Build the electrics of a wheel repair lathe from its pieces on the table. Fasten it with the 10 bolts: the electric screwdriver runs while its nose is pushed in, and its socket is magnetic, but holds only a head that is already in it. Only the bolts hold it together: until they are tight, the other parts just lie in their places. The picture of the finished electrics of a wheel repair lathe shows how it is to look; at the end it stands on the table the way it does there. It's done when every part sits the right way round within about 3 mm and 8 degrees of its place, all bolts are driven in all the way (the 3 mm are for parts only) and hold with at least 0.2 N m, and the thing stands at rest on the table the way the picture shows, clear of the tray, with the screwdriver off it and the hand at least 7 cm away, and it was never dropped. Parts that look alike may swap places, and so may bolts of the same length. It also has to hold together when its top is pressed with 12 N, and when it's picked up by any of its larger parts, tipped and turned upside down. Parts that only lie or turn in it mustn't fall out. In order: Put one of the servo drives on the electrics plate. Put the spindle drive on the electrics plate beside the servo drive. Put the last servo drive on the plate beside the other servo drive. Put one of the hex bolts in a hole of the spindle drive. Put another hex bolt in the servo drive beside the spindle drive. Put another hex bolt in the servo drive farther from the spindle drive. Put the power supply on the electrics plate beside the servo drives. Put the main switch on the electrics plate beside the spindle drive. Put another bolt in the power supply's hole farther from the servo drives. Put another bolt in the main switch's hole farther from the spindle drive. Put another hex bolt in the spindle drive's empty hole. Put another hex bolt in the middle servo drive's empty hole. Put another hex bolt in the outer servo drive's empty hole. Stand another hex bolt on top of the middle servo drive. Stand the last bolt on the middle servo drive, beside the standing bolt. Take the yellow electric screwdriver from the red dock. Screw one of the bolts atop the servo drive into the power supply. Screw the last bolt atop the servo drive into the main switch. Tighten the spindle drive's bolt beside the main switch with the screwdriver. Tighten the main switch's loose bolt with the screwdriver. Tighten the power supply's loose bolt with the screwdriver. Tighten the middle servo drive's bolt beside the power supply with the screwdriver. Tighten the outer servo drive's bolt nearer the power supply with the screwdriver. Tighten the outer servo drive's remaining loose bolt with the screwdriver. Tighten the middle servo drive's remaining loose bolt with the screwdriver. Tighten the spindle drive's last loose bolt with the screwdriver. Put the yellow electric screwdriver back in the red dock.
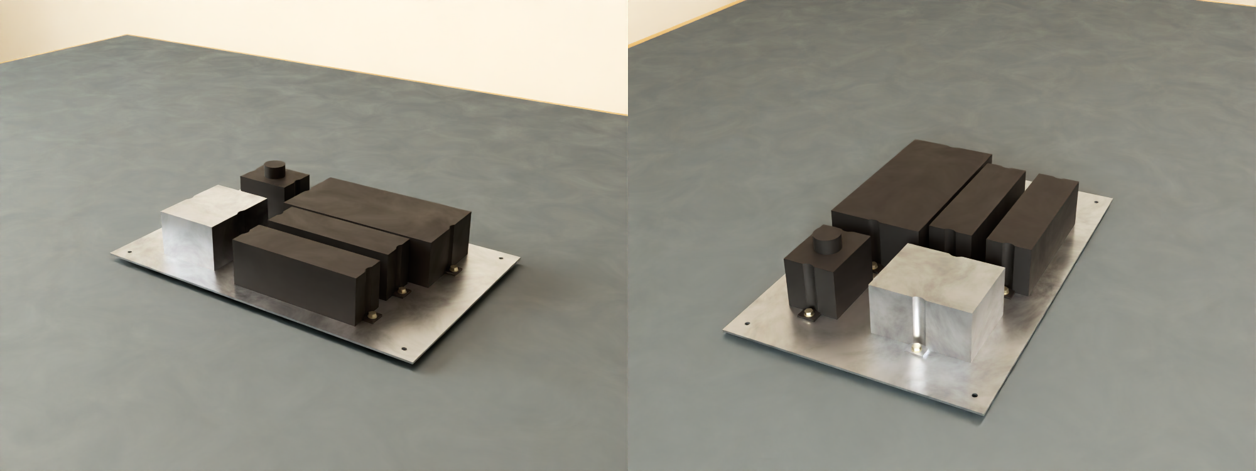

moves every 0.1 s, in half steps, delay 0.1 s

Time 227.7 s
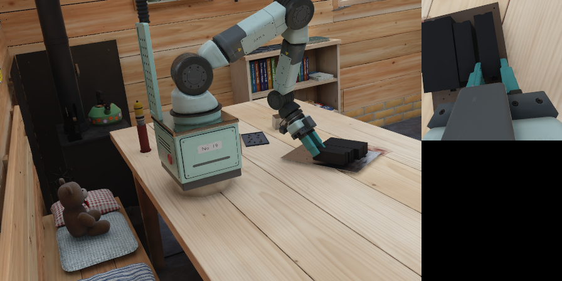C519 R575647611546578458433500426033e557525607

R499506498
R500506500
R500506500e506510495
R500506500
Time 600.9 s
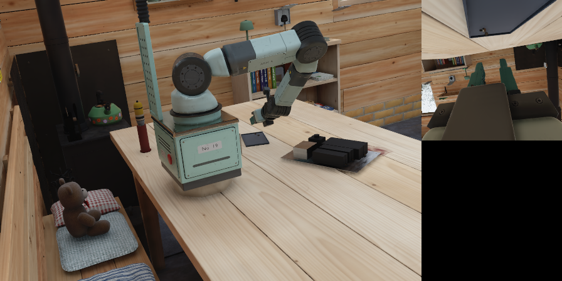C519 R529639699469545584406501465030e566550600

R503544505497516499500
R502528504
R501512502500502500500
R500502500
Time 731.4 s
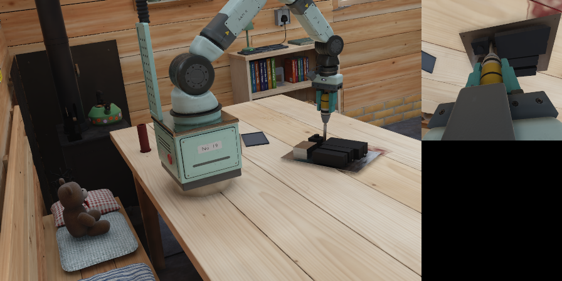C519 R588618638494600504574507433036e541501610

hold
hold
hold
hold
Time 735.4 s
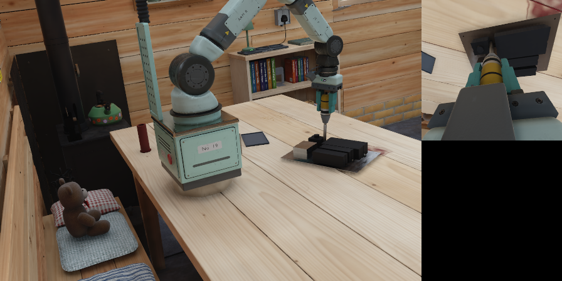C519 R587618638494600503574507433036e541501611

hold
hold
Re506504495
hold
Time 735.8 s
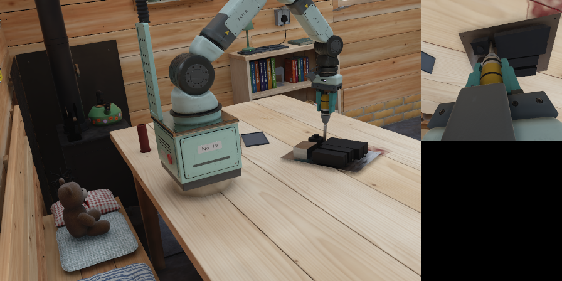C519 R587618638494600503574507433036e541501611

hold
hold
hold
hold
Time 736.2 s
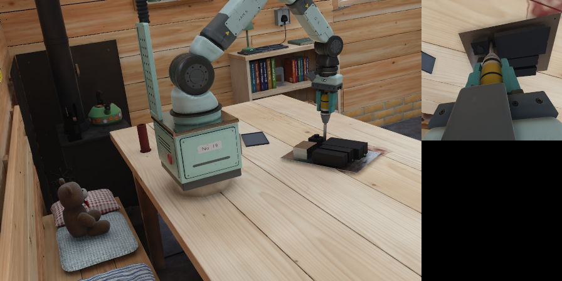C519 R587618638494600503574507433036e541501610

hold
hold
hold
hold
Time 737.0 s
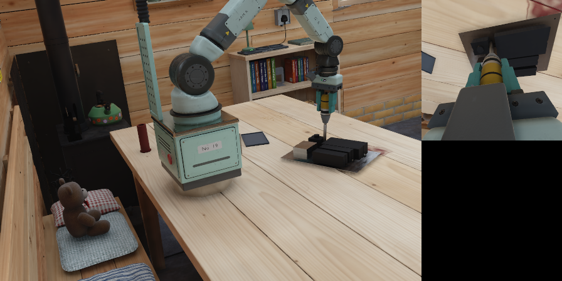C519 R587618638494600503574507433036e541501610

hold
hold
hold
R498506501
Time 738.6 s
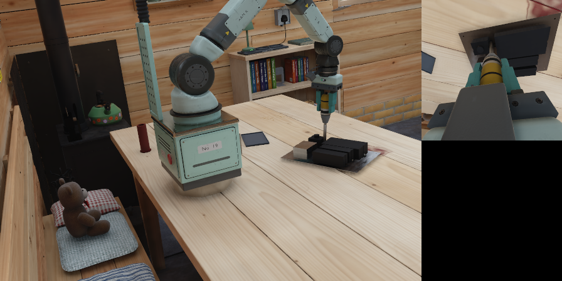C519 R587618638494600503574507433036e541501610

hold
hold
R498508501
hold
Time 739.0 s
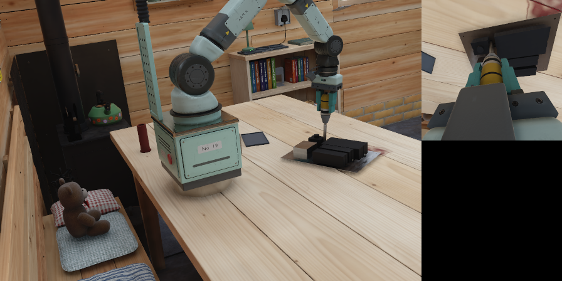C519 R587618638494600503574507433036e541501610

R498506501
hold
hold
hold
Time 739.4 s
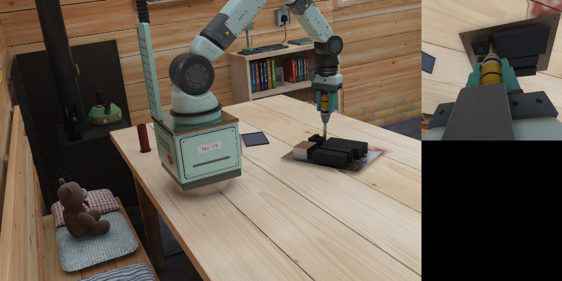C519 R587618638494600503574507433036e541501610

R498508501
hold
hold
hold
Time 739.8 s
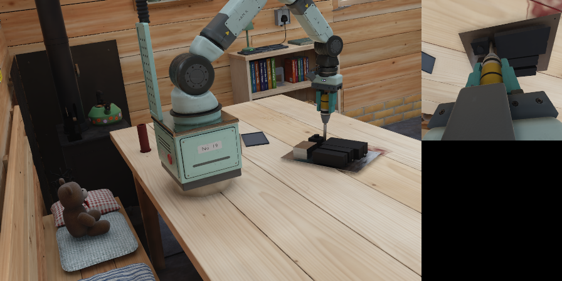C519 R587618638494600503574507433036e541501610

hold
hold
hold
hold
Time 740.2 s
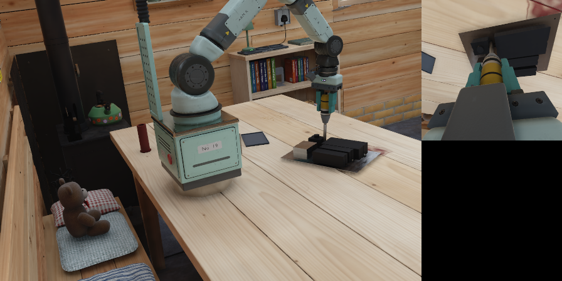C519 R587618638494600503574507433036e541501610

hold
hold
hold
hold
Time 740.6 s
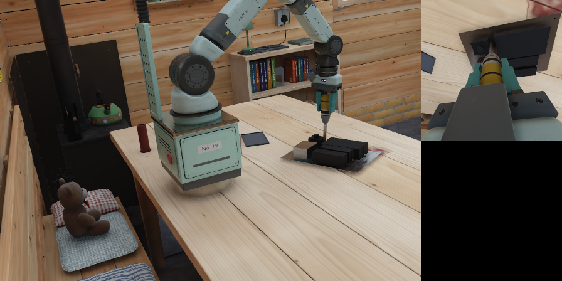C519 R587618638494600503574507433036e541501610

hold
hold
hold
hold
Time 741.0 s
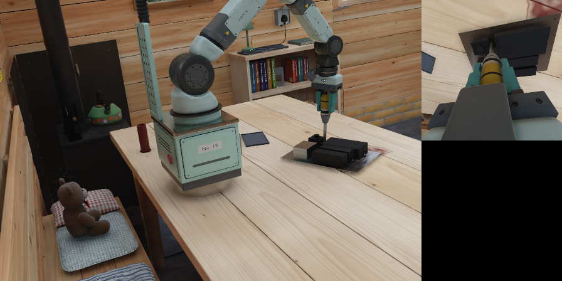C519 R587618638494600503574507433036e541501610

hold
hold
R498506501
hold
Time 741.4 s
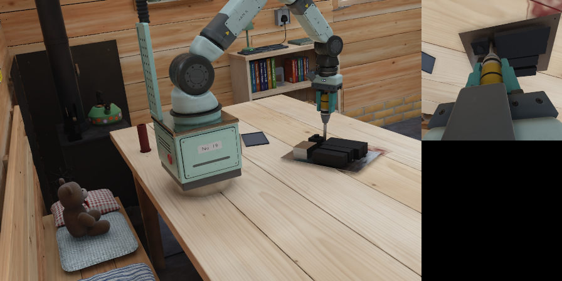C519 R587618638494600503574507433036e541501610

hold
hold
hold
hold
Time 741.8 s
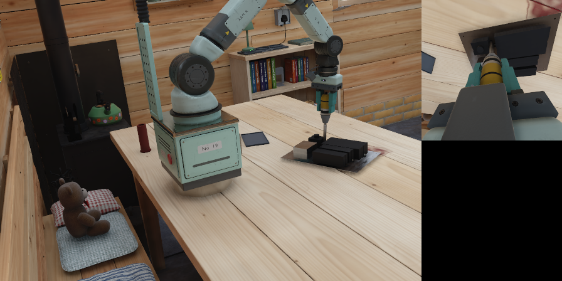C519 R587618638494600503574507433036e541501610

hold
hold
hold
hold
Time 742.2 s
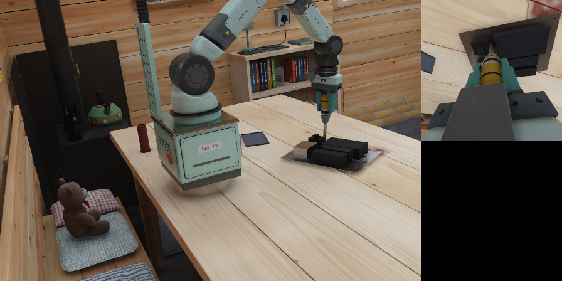C519 R587618638494600503574507433036e541501610

hold
hold
hold
hold
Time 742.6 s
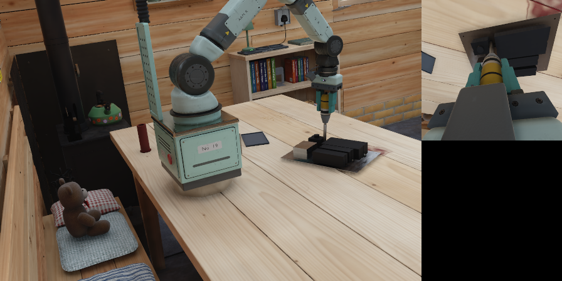C519 R587618638494600503574507433036e541501610

hold
hold
hold
hold
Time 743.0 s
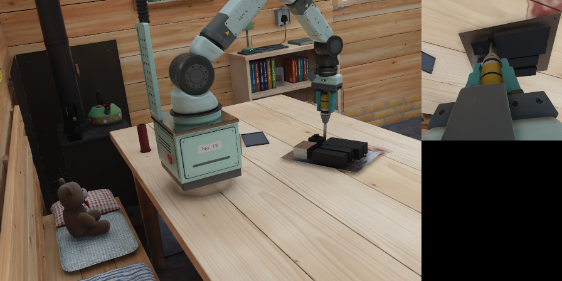C519 R587618638494600503574507433036e541501610

hold
hold
hold
hold
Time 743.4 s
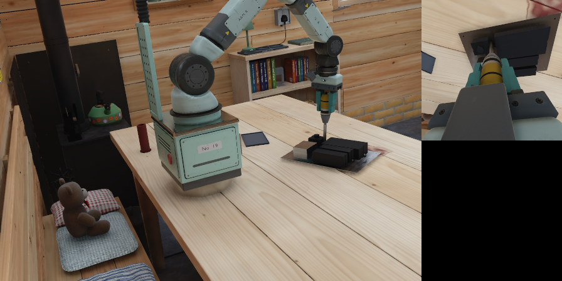C519 R587618638494600503574507433036e541501610

hold
hold
hold
hold
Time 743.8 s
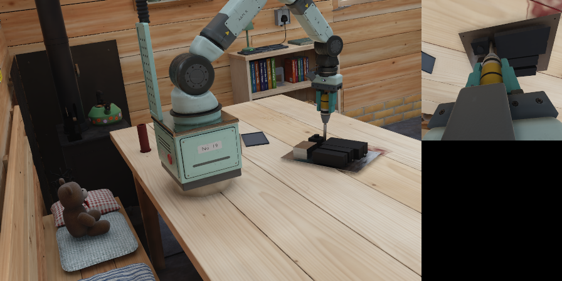C519 R587618638494600503574507433036e541501610

hold
hold
hold
hold
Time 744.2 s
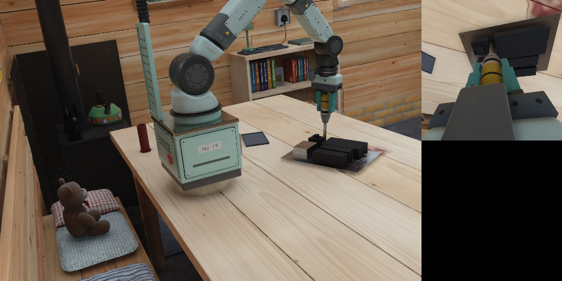C519 R587618638494600503574507433036e541501610

hold
hold
Re507506492
hold
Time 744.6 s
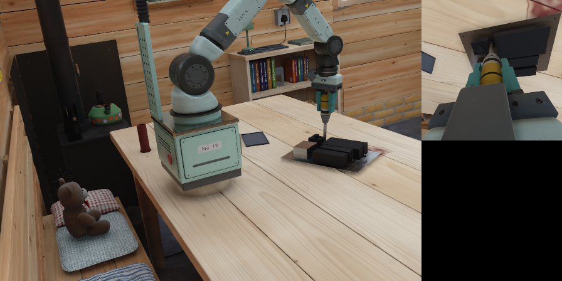C519 R587618638494600503574507433036e541501610

hold
hold
hold
hold
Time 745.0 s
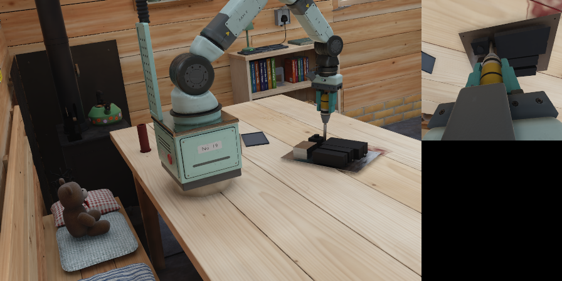C519 R587618638494600503574507433036e541501609

hold
hold
hold
hold
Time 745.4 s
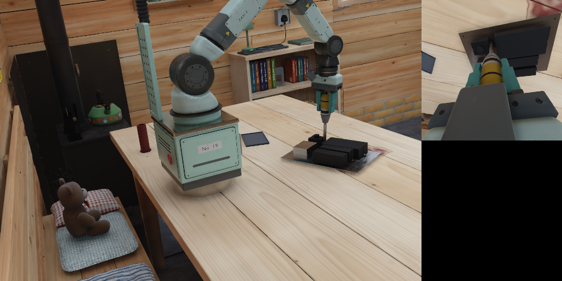C519 R587618638494600503574507433036e541501609

hold
hold
hold
hold
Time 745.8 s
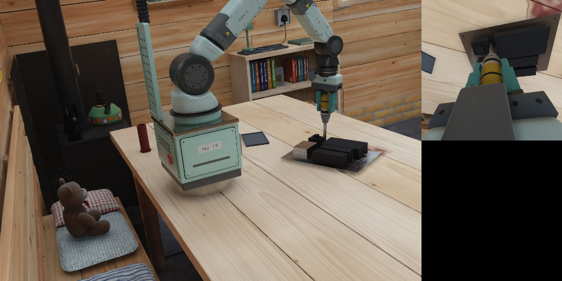C519 R587618638494600503574507433036e541501609

hold
hold
hold
hold
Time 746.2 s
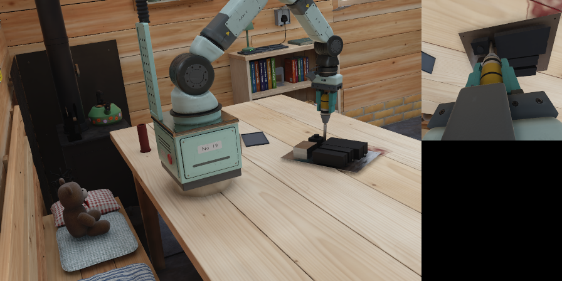C519 R587618638494600503574507433036e541501609

hold
hold
hold
hold
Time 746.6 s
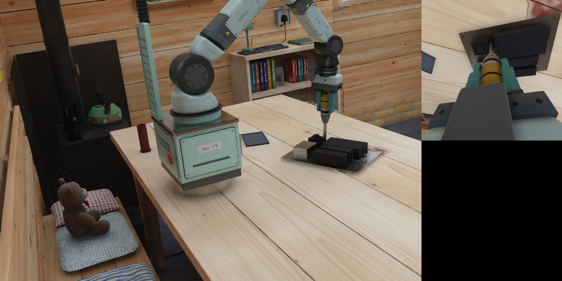C519 R587618638494600503574507433036e541501609

hold
hold
hold
hold
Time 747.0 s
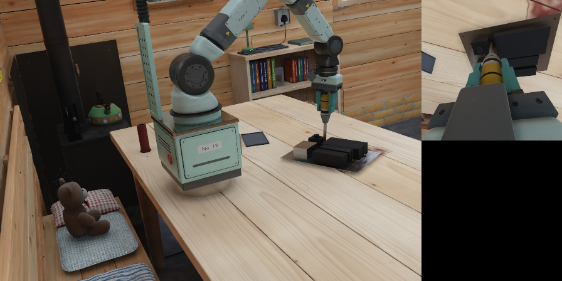C519 R587618638494600503574507433036e541501609

hold
hold
hold
hold
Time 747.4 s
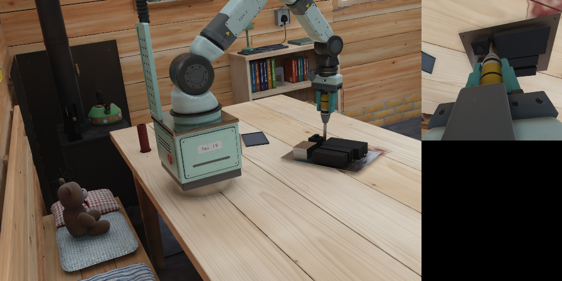C519 R587618638494600503574507433036e541501609

hold
hold
hold
hold
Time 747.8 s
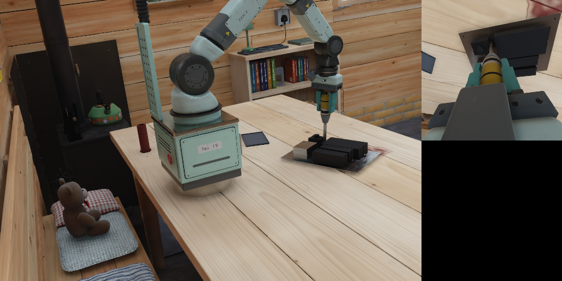C519 R587618638494600503574507433036e541501609

hold
hold
hold
hold
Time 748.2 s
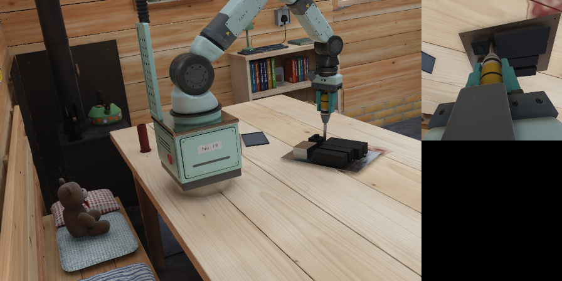C519 R587618638494600503574507433036e541501609

hold
hold
hold
hold
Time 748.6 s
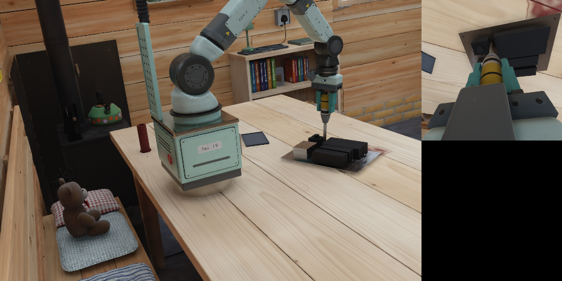C519 R587618638494600503574507433036e541501609

hold
hold
hold
hold
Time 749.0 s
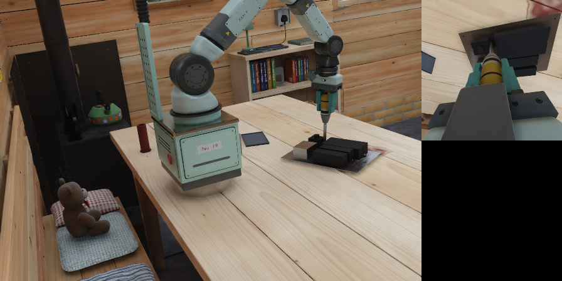C519 R587618638494600503574507433036e541501609

hold
hold
hold
hold
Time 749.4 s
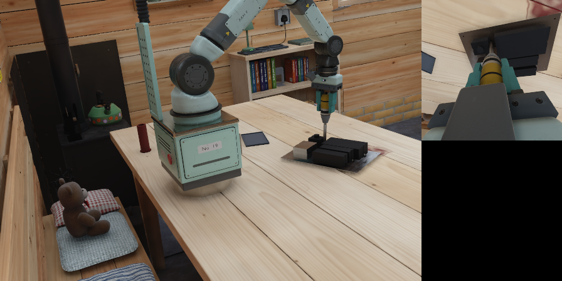C519 R587618638494600503574507433036e541501609

hold
hold
hold
hold
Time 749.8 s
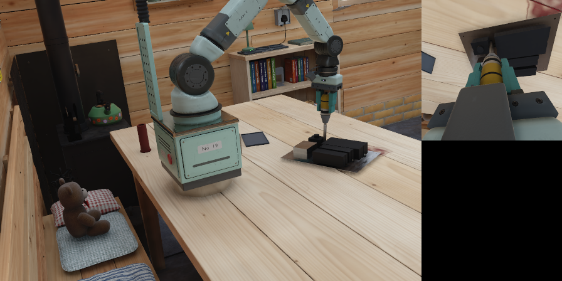C519 R587618638494600503574507433036e541501609

hold
hold
hold
R498504501
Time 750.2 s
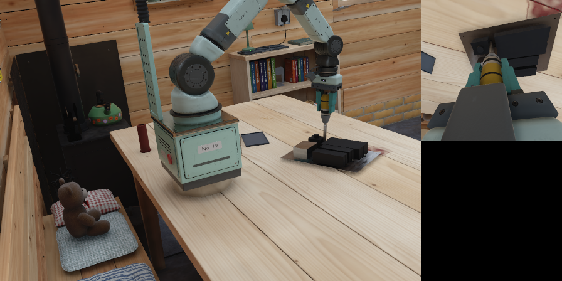C519 R587618638494600503574507433036e541501609

R500500500
R500498500
R500496500
R500496500
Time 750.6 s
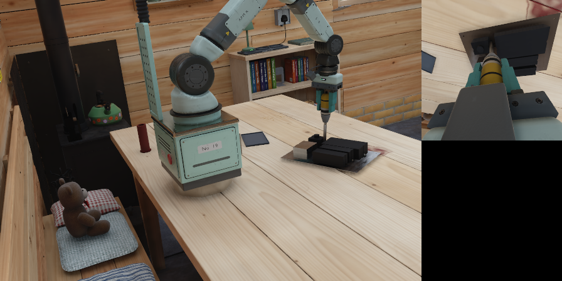C519 R587618638494600504574507433036e541501609

hold
hold
hold
hold
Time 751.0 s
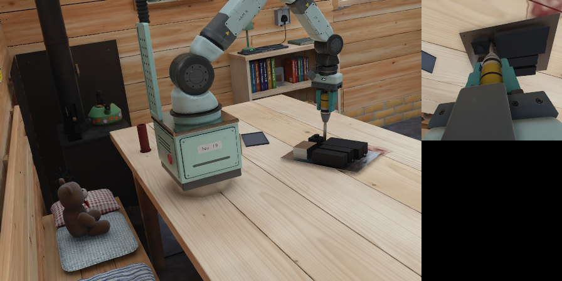C519 R587617638494600504574507433036e541501609

hold
hold
hold
hold
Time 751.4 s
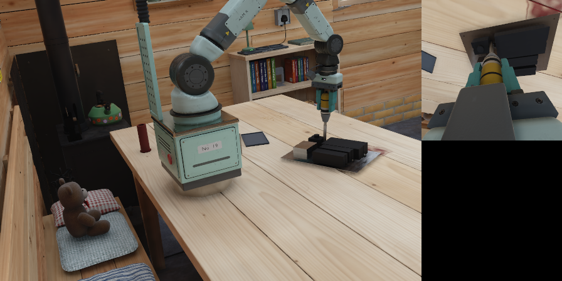C519 R587617638494600504574507433036e541501609

hold
hold
hold
hold
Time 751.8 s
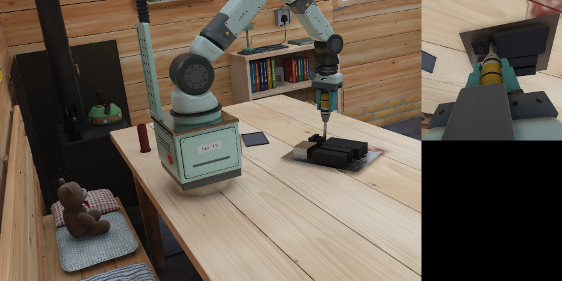C519 R587617638494600504574507433036e541501609

hold
hold
hold
hold
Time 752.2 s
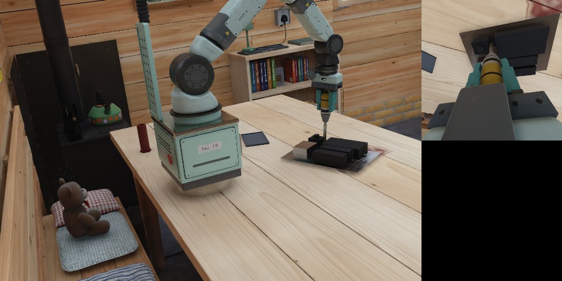C519 R587617638494600504574507433036e541501609

hold
R500500500
R498504501
R498506501
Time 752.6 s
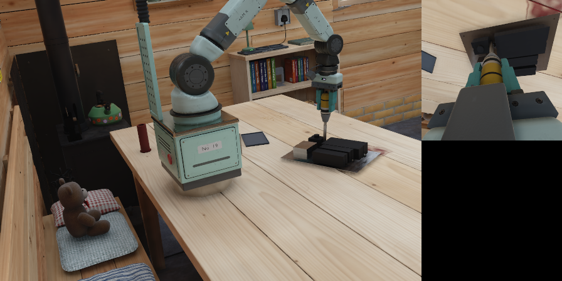C519 R587617638494600504574507433036e541501609

R498510501
R498510501
hold
hold
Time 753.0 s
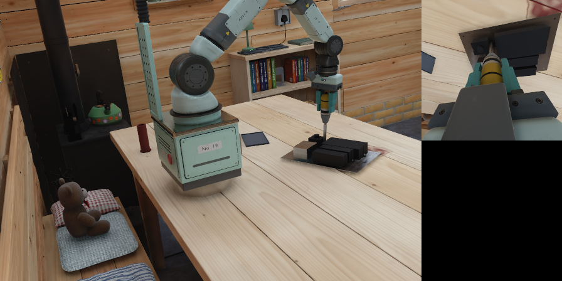C519 R587618638494600504574507433036e541501609

hold
hold
hold
hold
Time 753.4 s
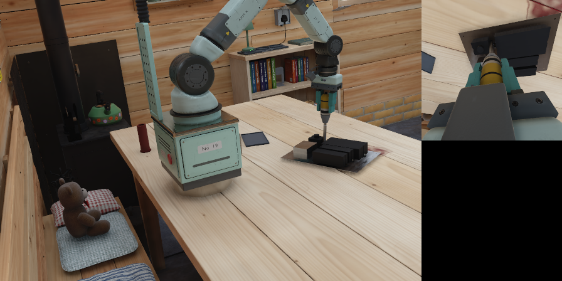C519 R587618638494600504574507433036e541501609

hold
hold
hold
hold
